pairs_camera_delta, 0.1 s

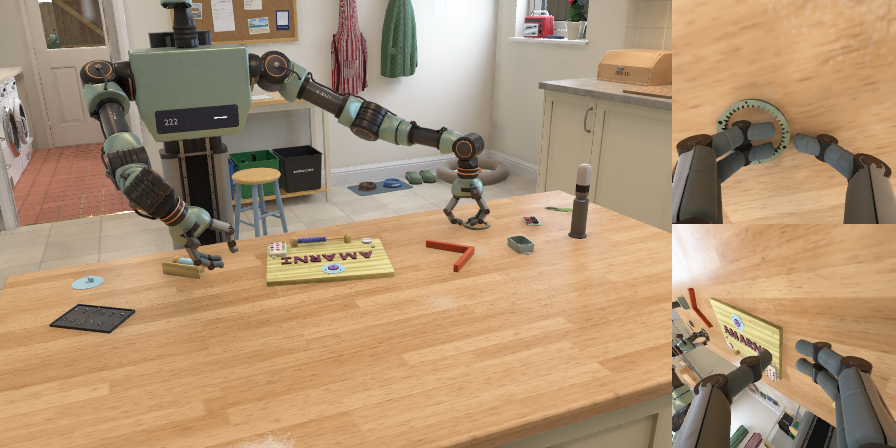R -247 66 1320, 53 57 63, -77 64 7, 25, tips 0 -22 146, 12 21 147, -12 21 147. L 382 2 1754, 4 94 34, -100 5 -3, 17, tips 0 18 129, 12 -16 131, -12 -16 131. Base. Camera 617, -4 -94 -34

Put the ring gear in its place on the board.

R: position x=+0 y=+0 z=+0 grip=+1 thumb thumb_x=+0 thumb_y=+0 thumb_z=+0 index index_x=+0 index_y=+0 index_z=+0 middle middle_x=+0 middle_y=+0 middle_z=+0 | L: position x=+1 y=+3 z=+1 rotation rx=+0.0 ry=+0.0 rz=-0.1 grip=-1 thumb thumb_x=+0 thumb_y=+0 thumb_z=+0 index index_x=+0 index_y=+0 index_z=+0 middle middle_x=+0 middle_y=+0 middle_z=+0 | base forward=+0 left=+0 turn_left=+0.0
